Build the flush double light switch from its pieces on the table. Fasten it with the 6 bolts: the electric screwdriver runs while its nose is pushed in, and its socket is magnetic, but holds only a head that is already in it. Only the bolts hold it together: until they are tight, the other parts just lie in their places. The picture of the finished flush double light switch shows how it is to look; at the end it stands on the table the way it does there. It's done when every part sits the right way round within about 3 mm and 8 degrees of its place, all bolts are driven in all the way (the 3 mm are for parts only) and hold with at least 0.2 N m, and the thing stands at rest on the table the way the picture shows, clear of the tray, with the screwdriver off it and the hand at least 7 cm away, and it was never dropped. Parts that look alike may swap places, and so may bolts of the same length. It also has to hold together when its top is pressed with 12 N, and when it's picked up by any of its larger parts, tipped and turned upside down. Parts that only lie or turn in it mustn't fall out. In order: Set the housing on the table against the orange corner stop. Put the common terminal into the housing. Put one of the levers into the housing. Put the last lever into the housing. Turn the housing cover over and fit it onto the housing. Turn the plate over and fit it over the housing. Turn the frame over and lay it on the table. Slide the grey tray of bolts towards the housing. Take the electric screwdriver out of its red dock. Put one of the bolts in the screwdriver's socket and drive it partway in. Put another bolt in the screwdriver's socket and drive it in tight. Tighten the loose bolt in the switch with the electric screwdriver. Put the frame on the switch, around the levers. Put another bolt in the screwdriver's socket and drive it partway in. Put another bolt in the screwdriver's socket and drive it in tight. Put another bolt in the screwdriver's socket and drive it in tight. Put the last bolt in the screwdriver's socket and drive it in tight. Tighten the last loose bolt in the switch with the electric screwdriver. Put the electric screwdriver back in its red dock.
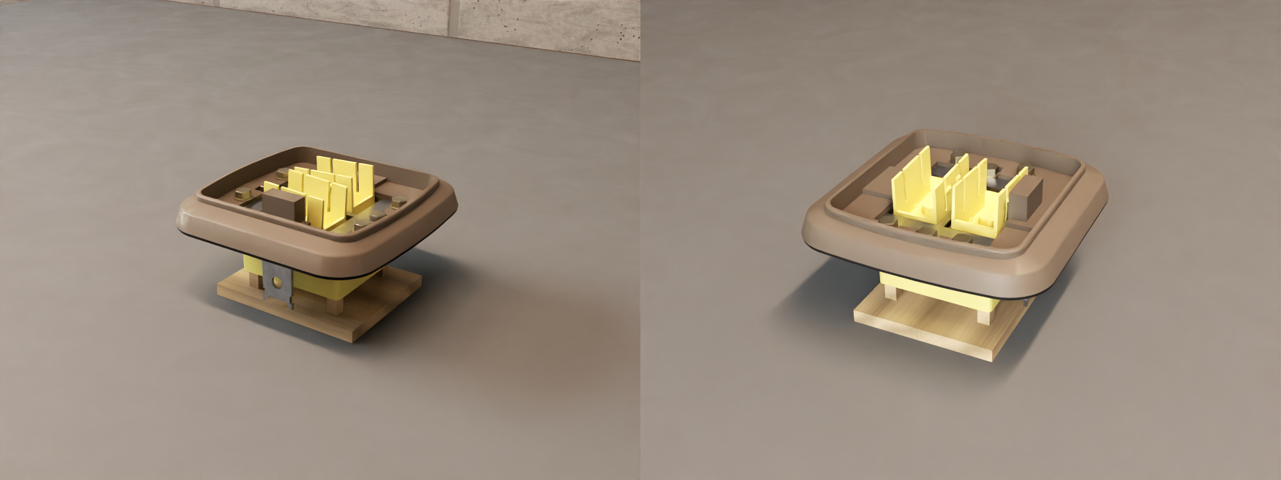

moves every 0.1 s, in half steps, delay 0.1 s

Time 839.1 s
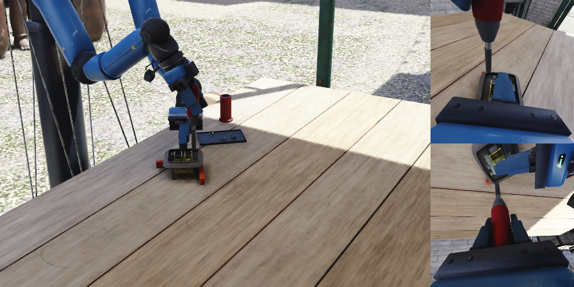C523 R487634624548587491521499598037e403619675 L473662628493542409400503509000e444618752

R554476545500444500500 L509486519503524464514
R554478545500442500500 L510494522505528456509
R552478544500446500500 L511498523507530452500
R542480537500456500500 L511500525507532452500
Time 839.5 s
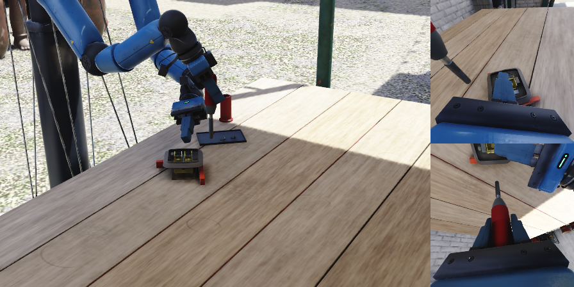C523 R501629634547587514473499596037e415609670 L476659634490549413411535530000e445620756

R531482528500466500500 L511498525504534453500
R518488517500478500500 L510498527504536453500
R506494505 L512500527504536453500
R500498500500498500500 L511502525503536455500
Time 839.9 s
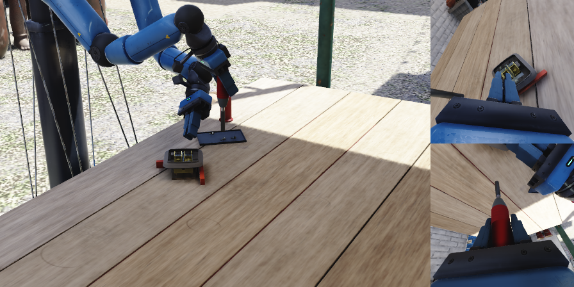C523 R506627639543588522457499590037e420604669 L478659639486555418436559550008e446620757

L510504527505536456500
L510502527505538456500
L510502527505540456500
L512502527504540458500
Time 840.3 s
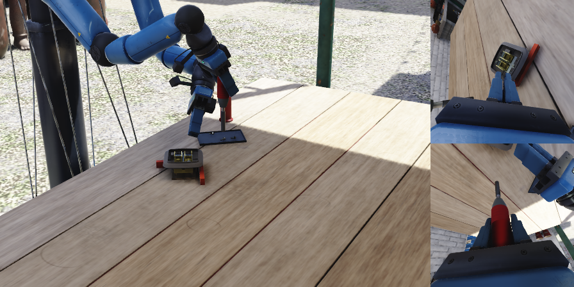C523 R506626638543588522456499590037e420604669 L480660645483564425482573566008e448620758

L513504528503540460500
L512504527503542460500
L510504527503542460500
L512504527502542461500
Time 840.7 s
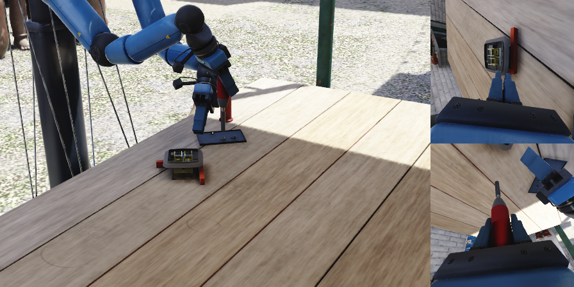C523 R506627638543588522456499590037e420604669 L483661651481570431521571567008e450620758

L513506528504544462500
L513506528503546464500
L511508529503546464500
L511510529504548467500
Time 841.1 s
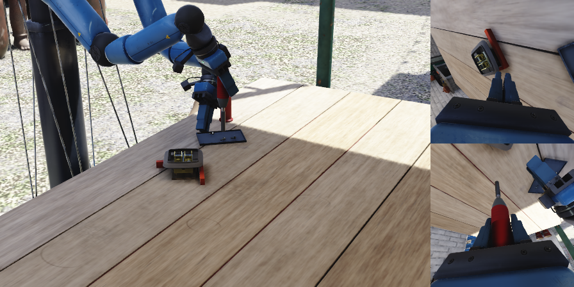C523 R506627638543588522457499590037e420604669 L486663658480578441566556551008e452619758

L513508530504548467500
L513508530504548469500
L513510528504550469500
L513510528504552471500
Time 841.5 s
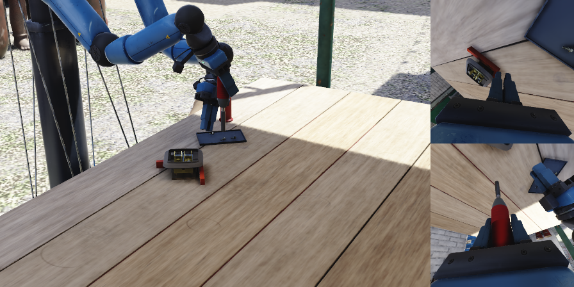C523 R506627638543588522457499590037e420604669 L489665664479584450589538526008e453618758

L514510531504552473500
L512512532503552475500
L512512532505552476500
L512512532506554478500
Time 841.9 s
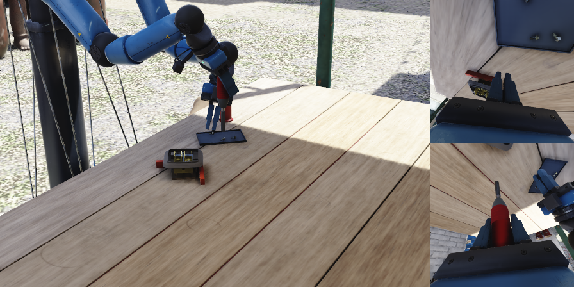C523 R506627638543588522457499590037e420604669 L492667670478589460598519489008e455617757

L512512532505554480500
L513512530505554480500
L514514531504556482500
L514516533505556485500
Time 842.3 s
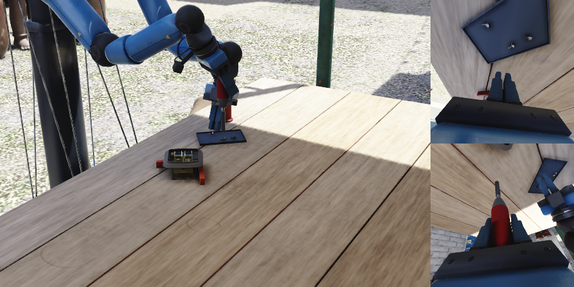C523 R506627638543588522457499590037e420604669 L495670677478594473586505449008e457616756

L514514531504554486500
L512510527502548490500
L508508521503538493500
L504506515502524496500
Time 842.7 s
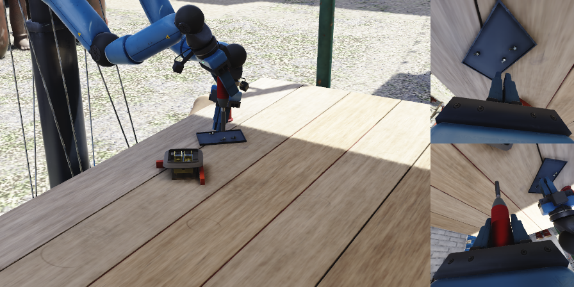C523 R506627638543588522457499590037e420604669 L498674684478596485558501419008e460614755

L501502507501512498500
hold
hold
hold
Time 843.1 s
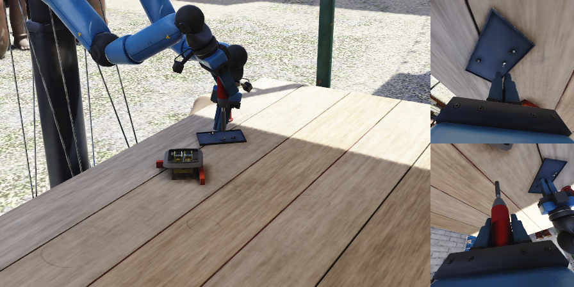C523 R506627638543588522457499590037e420604669 L498674685478597486554501416008e460613754

L500500500
hold
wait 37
L499502502502500496500
L499508502503500493500
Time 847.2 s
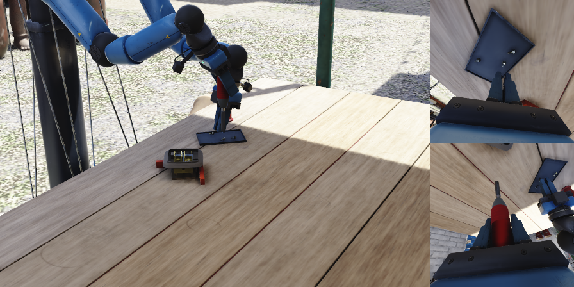C523 R506627638543588522457499590037e420604669 L498674685478596486554500416008e460613754

L497516501506500492500
L499522502508500488500
L500524500507500490500
L499524502505500494500
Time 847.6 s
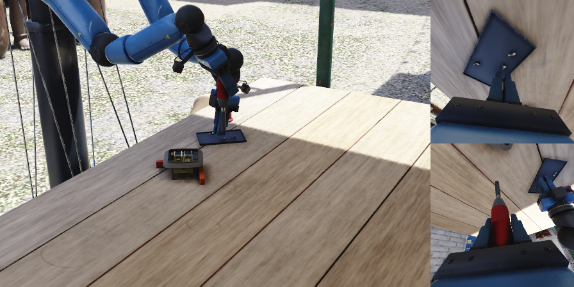C523 R506627638543588522457499590037e420604669 L498678685484598490554500416008e458614754

L501518503503500495500
L499512502
L499506502
L500502500
